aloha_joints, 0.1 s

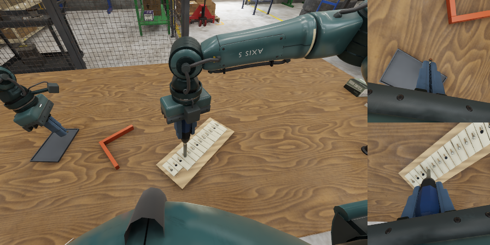R joints 106 27 -104 109 -78 79 -115, 398 -67 142, -1 0 -100, 25 -97 0, 28. L joints 78 54 -81 74 -82 84 -63, 527 333 71, -3 -26 -96, -99 -15 7, 2. Torso joints 316. Base. Camera 108 -13 484, 68 -12 -72, -17 -99 0
[1.356, 0.944, -1.419, 1.290, -1.426, 1.460, -1.097, 0.02, 1.847, 0.477, -1.821, 1.909, -1.370, 1.381, -2.011, 0.26, 0.316, 0.000, 0.000, 0.000]

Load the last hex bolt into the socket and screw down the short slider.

[1.281, 1.021, -1.366, 1.455, -1.304, 1.399, -1.120, 0.00, 1.849, 0.472, -1.821, 1.913, -1.374, 1.379, -2.003, 0.00, 0.315, 0.000, 0.000, 0.000]
